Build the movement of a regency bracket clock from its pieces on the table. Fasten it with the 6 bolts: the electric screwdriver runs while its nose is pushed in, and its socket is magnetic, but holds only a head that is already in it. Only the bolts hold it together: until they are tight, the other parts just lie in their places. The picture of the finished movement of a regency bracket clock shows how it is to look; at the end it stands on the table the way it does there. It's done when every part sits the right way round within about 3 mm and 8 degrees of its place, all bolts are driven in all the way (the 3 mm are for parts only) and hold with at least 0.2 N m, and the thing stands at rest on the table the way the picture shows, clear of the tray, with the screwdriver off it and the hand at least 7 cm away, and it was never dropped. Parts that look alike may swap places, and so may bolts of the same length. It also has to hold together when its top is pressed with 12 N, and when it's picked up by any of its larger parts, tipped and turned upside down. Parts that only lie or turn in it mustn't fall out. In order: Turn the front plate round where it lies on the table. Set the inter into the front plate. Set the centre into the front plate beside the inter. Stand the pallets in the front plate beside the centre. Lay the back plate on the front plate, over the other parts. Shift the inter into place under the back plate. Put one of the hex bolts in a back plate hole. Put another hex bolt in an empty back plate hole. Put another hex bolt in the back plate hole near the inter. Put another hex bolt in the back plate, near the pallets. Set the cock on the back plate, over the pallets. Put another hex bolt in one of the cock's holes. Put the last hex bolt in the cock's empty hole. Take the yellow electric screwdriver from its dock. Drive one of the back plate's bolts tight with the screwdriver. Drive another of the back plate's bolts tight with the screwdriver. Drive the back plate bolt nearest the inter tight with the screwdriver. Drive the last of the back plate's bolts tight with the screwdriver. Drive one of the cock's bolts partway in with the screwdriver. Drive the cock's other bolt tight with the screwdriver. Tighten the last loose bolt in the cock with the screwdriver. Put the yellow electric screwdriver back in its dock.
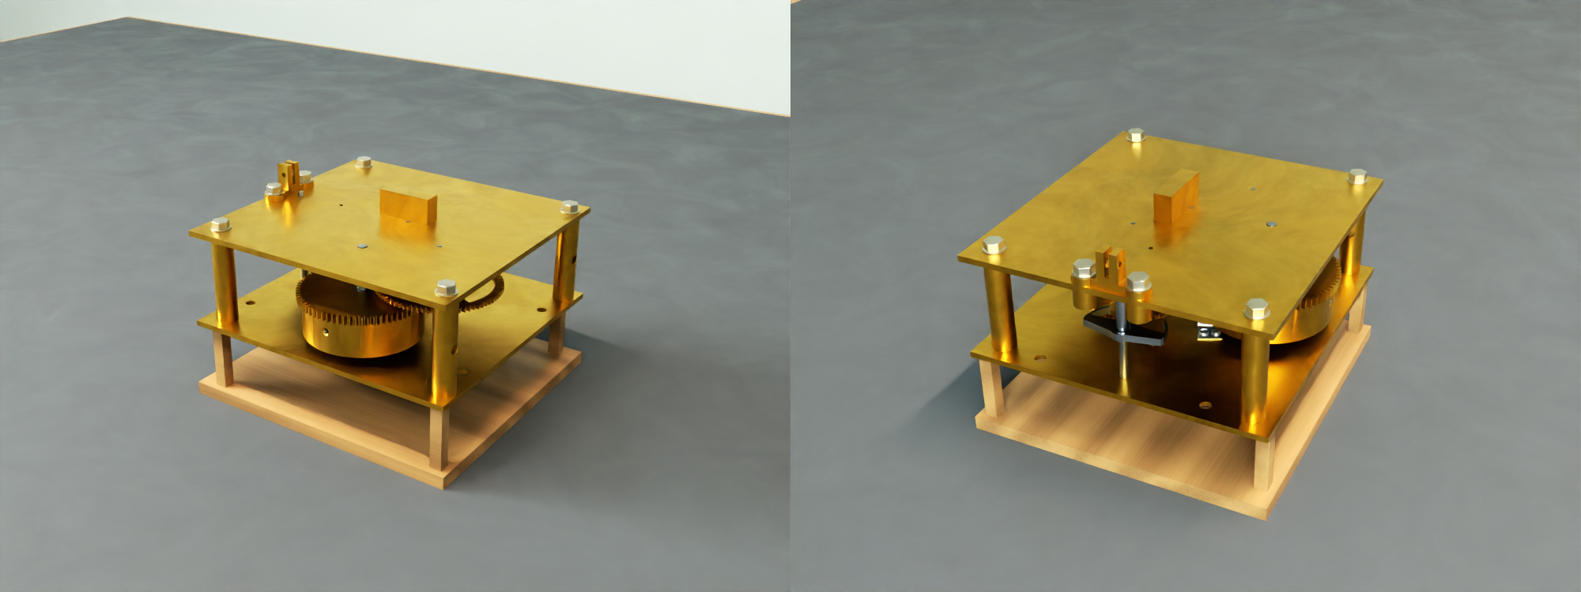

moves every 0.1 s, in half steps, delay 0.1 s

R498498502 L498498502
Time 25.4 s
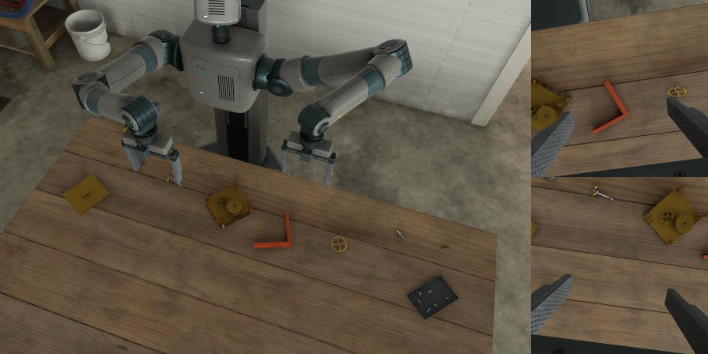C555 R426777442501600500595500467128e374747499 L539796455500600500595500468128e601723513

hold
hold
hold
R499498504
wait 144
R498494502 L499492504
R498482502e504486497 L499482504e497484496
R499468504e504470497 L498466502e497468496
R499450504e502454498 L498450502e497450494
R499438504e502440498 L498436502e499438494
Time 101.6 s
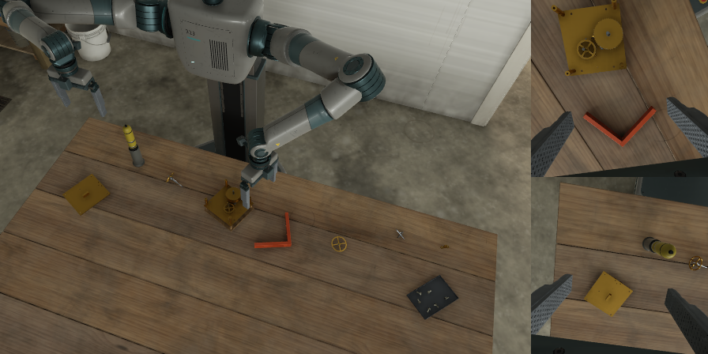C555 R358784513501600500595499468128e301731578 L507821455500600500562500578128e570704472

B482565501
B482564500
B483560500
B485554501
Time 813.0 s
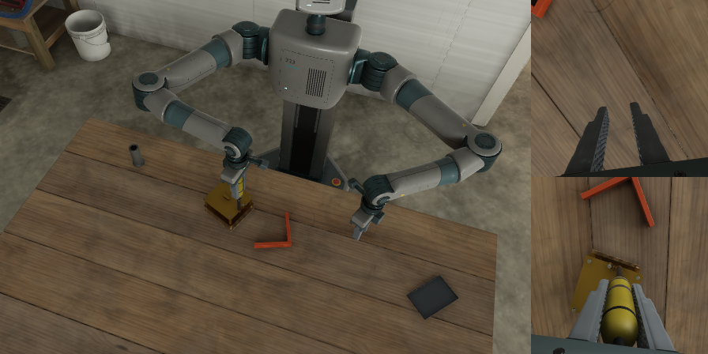C555 R485817452499600500452500412031e417749502 L587832422500600500568500574030e665758454

hold
hold
hold
hold
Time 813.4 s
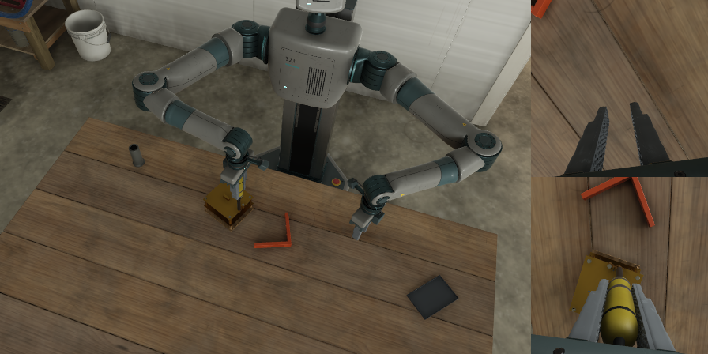C555 R485817452499600501452500412031e418749501 L587832423500600500568500574030e665757454

R500508502
R500510502
hold
hold
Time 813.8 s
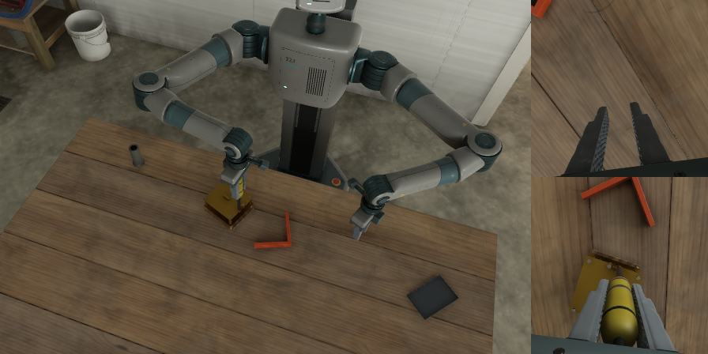C555 R485817452499600501452500412031e418749501 L587832422500600500568500574030e665757454

R501510504
hold
hold
hold
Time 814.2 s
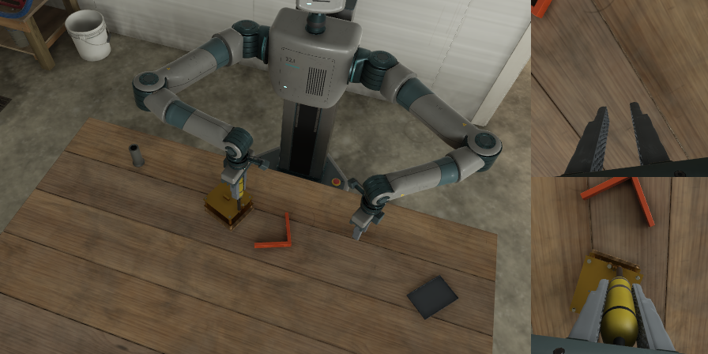C555 R485817452498600500452499412031e418749501 L587832422500600500568500574030e665757454

hold
hold
hold
hold
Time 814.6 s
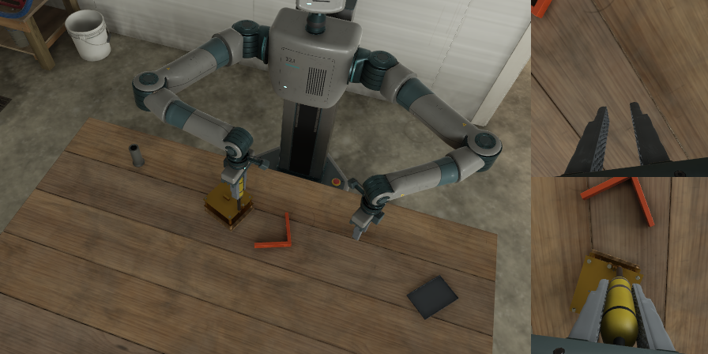C555 R485817452498600500452499412031e418749501 L587832422500600500568500574030e665757454

R498506502
R498494502
R498482502
R498474502
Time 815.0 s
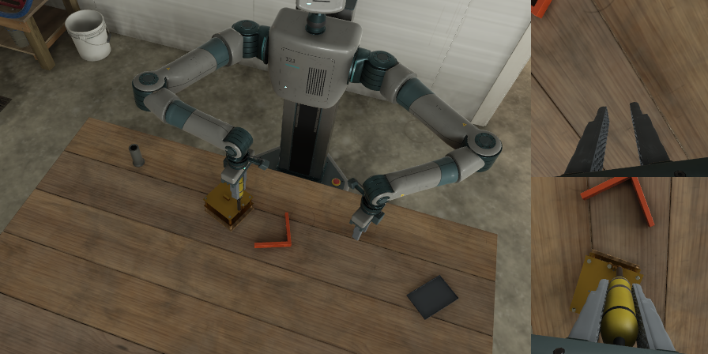C555 R485817452499600500452499412031e417749502 L587832422500600500568500574030e665757454

R501474504
hold
R501484504
hold
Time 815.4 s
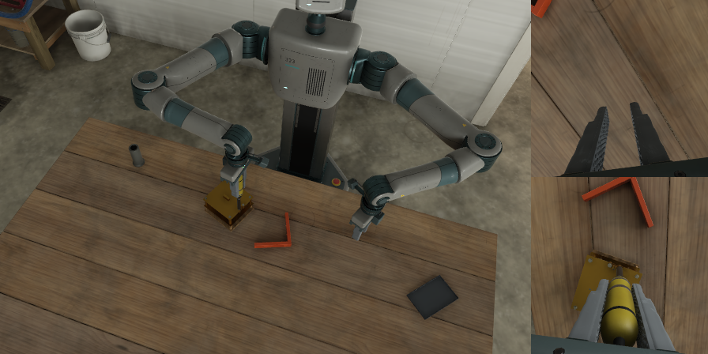C555 R485814452499600500452500412031e417747502 L587832422500600500568500574030e665757454

hold
hold
hold
hold
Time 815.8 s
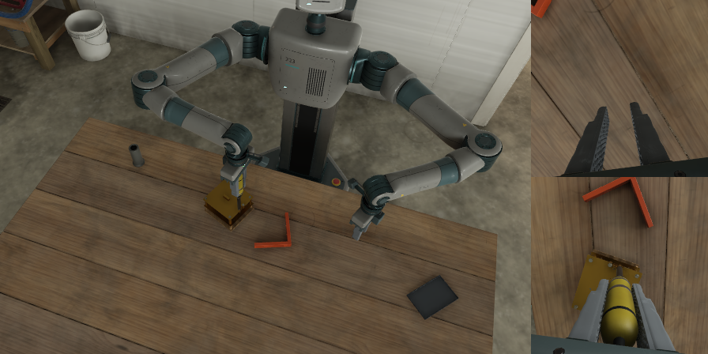C555 R485813452499600500452500412031e417747502 L587832422500600500568500574030e665757454

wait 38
R499494504
R504482509
R507468515
R512452522
R515446526
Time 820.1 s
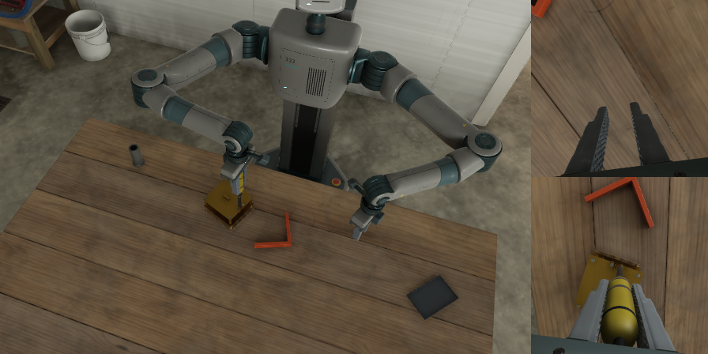C555 R486811453499600500452500413031e417746502 L587832422500600500568500574030e665757454

R513450524
R510462518500500498500
R504476511
hold
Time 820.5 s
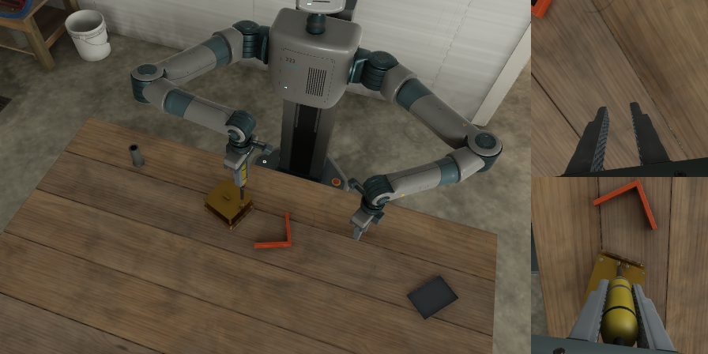C555 R488804456499600500452499412031e418742503 L587832422500600500568500574030e665757454

hold
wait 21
R500506502
R500518502
R500536502
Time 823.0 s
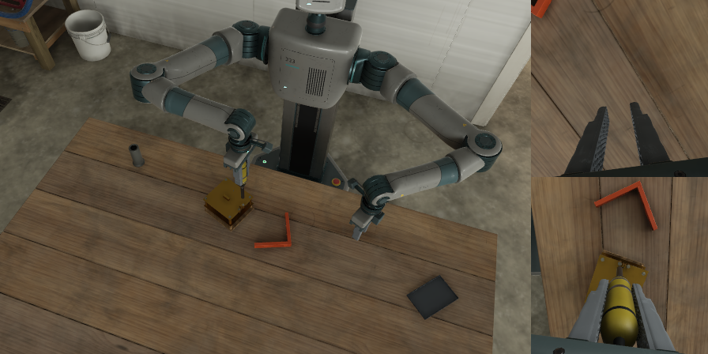C555 R488803456500600500451500413031e417741503 L587832422500600500568500574030e665757454

R500546502
R498546502
R498538500
R498528500
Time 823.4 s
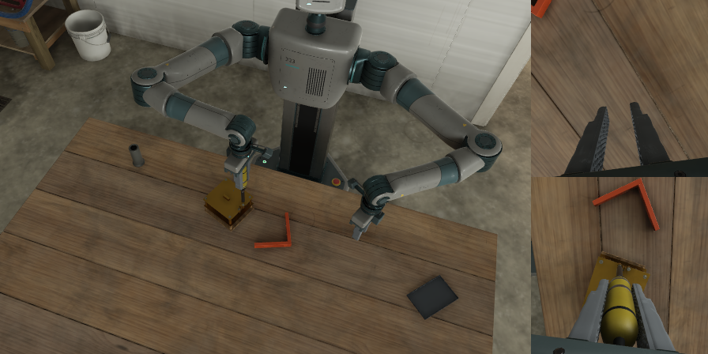C555 R488810456500600500452500413031e417745502 L587832422500600500568500574030e665757454

R498516500
R500510502e502502498
R501508504
R498510502
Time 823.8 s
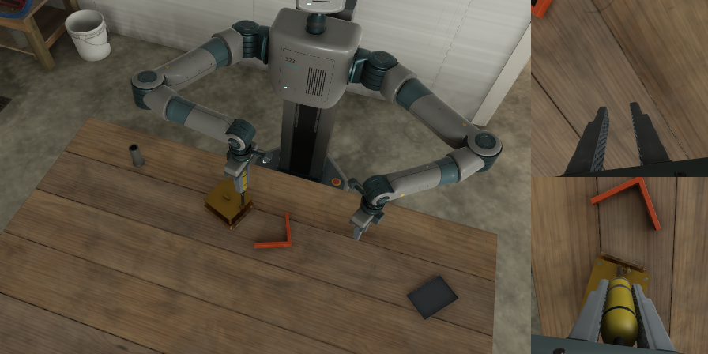C555 R488813456500600500451500413031e417747502 L587832422500600500568500574030e665757454

R498510502500500500500
R496512503
R498510502
hold
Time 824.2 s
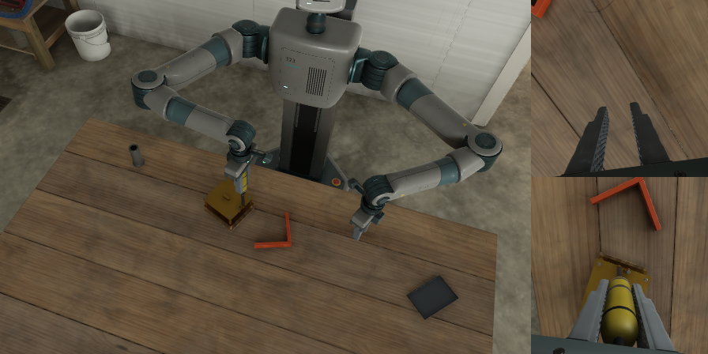C555 R488815456500600500452500413031e417747502 L587833422500600500568500574030e665757454

hold
hold
R497504505
R497504507
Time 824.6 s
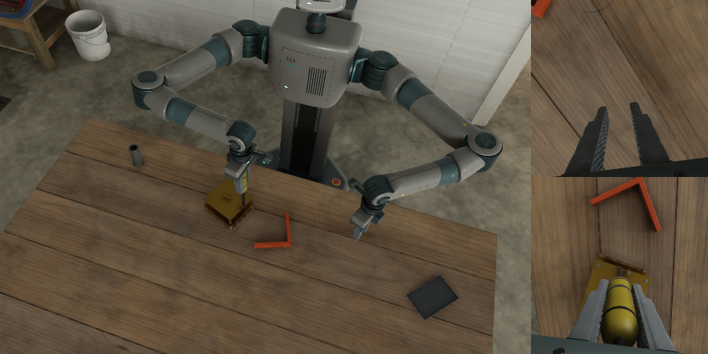C555 R488815456500600499452500413031e417748502 L587832422500600500568500574030e665757454

hold
R495504507
R495504505
hold
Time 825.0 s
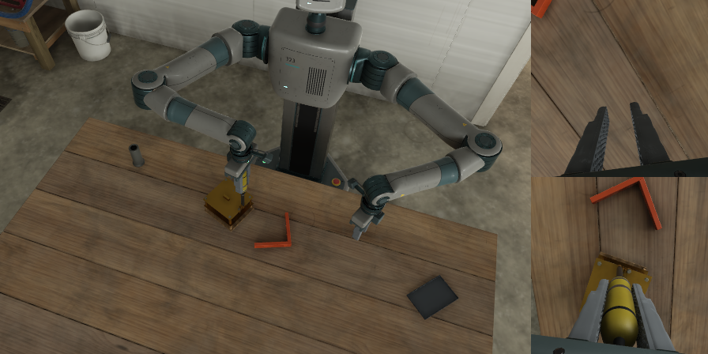C555 R488815456499600500452499412031e417748502 L587832422500600500568500574030e665757454

R496506501
hold
R498502500
R498504502
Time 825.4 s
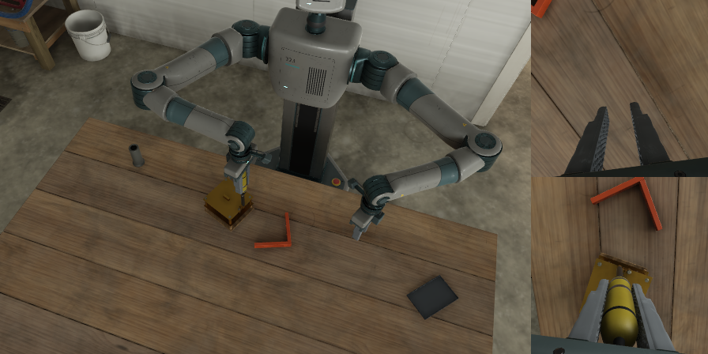C555 R488816456500600500452500413031e417748502 L587832422500600500568500574030e665757454

R498506502
R498508502
R498510502
R500510500
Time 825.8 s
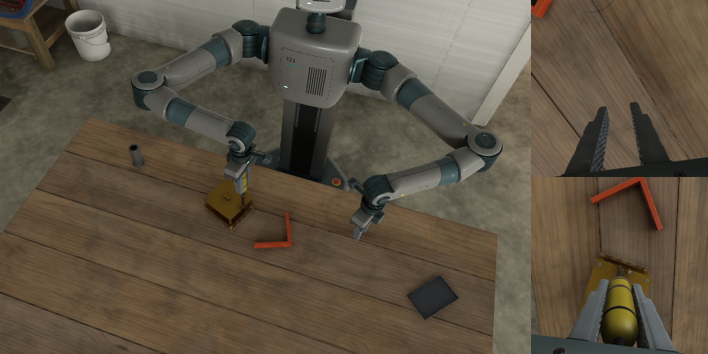C555 R488816456500600500451500413031e417748502 L587832422500600500568500574030e665757454

R500510500
R498510500
hold
hold
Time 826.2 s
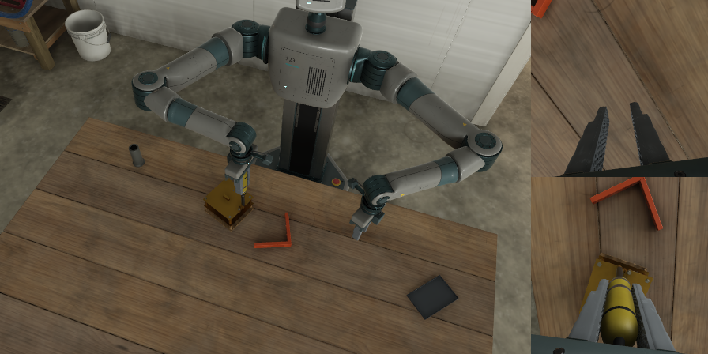C555 R488817456499600500452500413031e417748502 L587832422500600500568500574030e665757454

R498510500
R498510500
hold
hold
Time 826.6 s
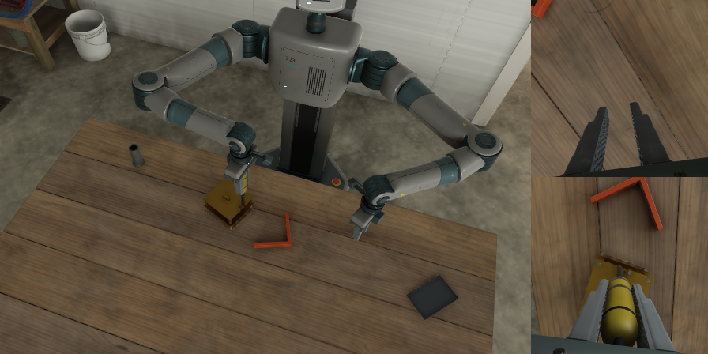C555 R488817456500600500452500413031e417749502 L587832422500600500568500574030e665757454

hold
hold
R498510502
hold
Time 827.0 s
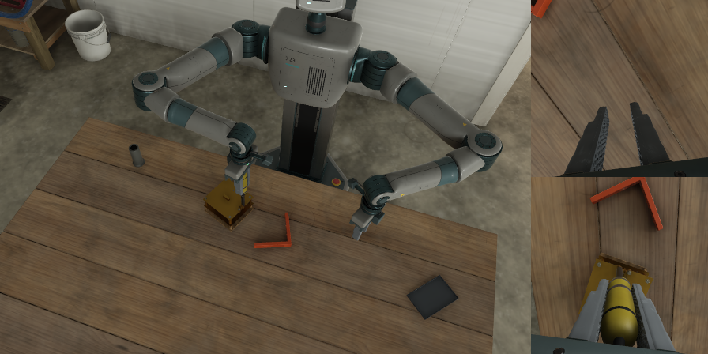C555 R488817456500600500452500413031e417749502 L587832422500600500568500574030e665757454

hold
R496510503
hold
hold
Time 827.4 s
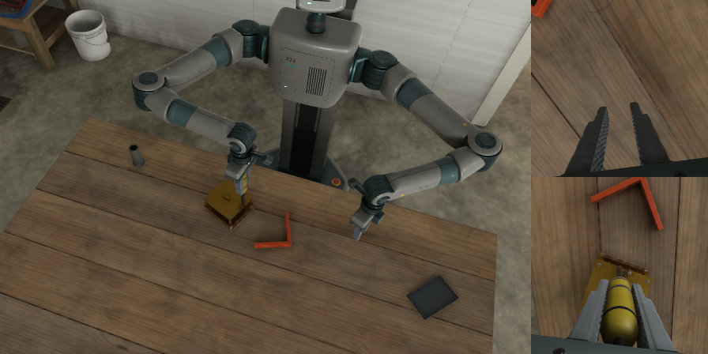C555 R488817456499600500452500412031e417749502 L587832422500600500568500574030e665757454

hold
hold
hold
hold
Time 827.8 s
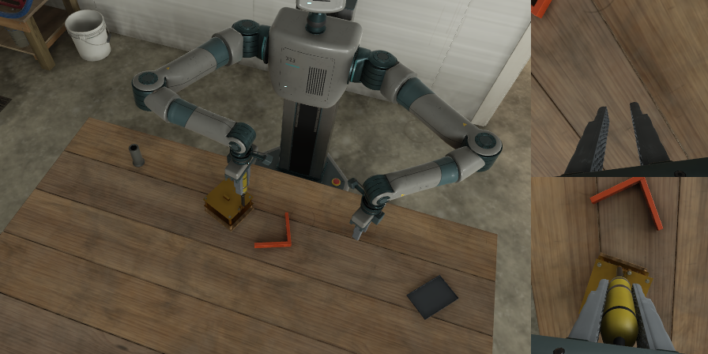C555 R488817456500600500452500413031e417749502 L587832422500600500568500574030e665757454

hold
R498502502
R498490502
R498480502
R498474502
R498476502
R498476502
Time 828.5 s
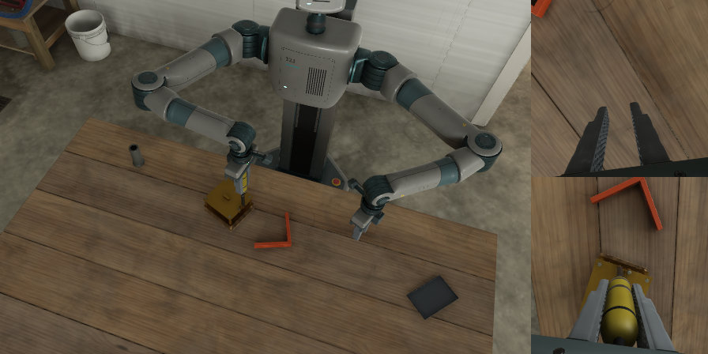C555 R488816456500600500452500413031e417748502 L587833422500600500568500574030e665757454

hold
hold
hold
hold
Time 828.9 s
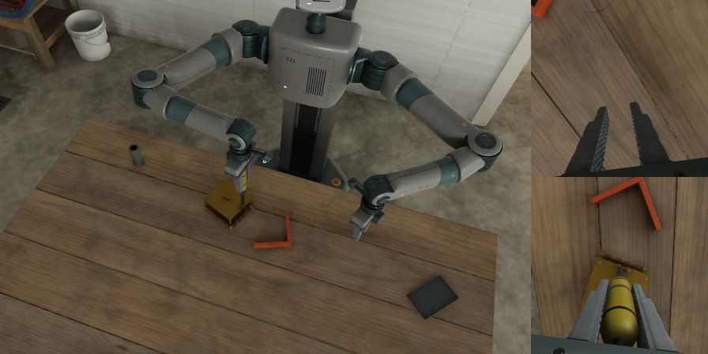C555 R488813456500600500451499413031e417747502 L587832422500600500568500574030e665757454

hold
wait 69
R499496504
R482490514
R458482525
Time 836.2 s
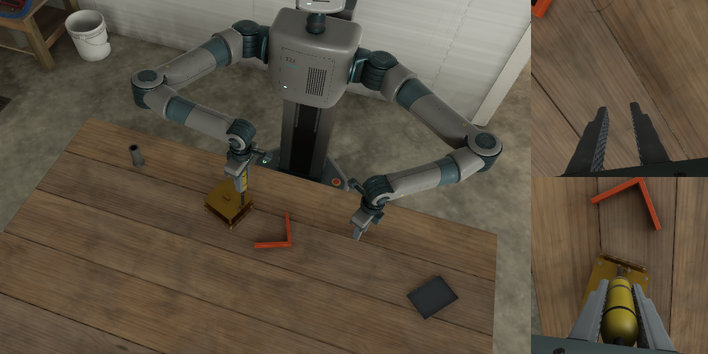C555 R488813456500600500451499413031e417747502 L587832422500600500568500574030e665757454

R427470541
R400464552
R386460563
R379462569e422490609
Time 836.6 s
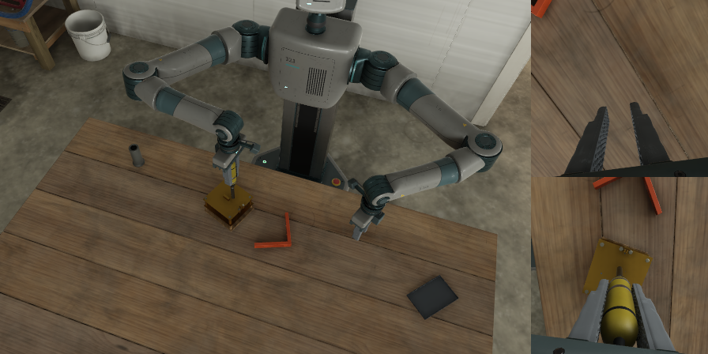C555 R477809462500600499452499413031e410746510 L587832422500600500568500574030e665757454

R382464574
R384466576
R386466575
R386468575
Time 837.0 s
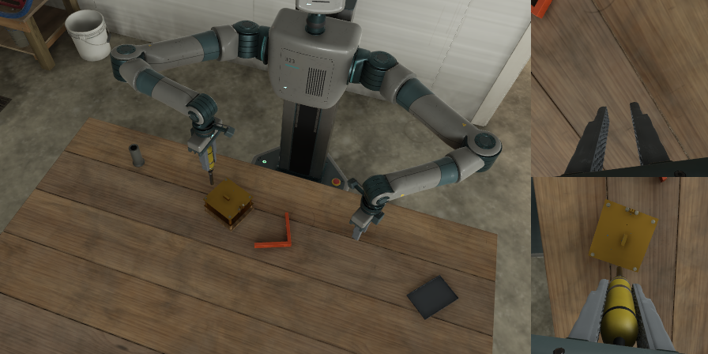C555 R458804473500600499451499413031e397745528 L587832422500600500568500574030e665757454

R386470571e452502618
R385470569
R386470571
R386472575
